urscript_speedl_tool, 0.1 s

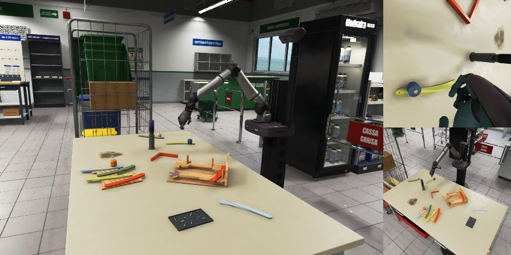R -32 432 1956, 2 77 63, -62 51 -59, 24, tips 16 20 106, 17 74 108, 6 44 74, -10 40 66, -21 39 60. Base. Camera 573, 1 22 98, 100 -3 0

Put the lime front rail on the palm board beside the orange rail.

speedl(in_tool([-0.011, 0.007, 0.022, -0.39, 0.32, -0.46]), a=5)
rq_move(190)
set_thumb([0.000, 0.000, 0.000])
set_index([0.000, 0.000, 0.000])
set_middle([0.000, 0.000, 0.000])
set_ring([0.000, 0.000, 0.000])
set_little([0.000, 0.000, 0.000])
set_base([0.000, 0.000, 0.00])
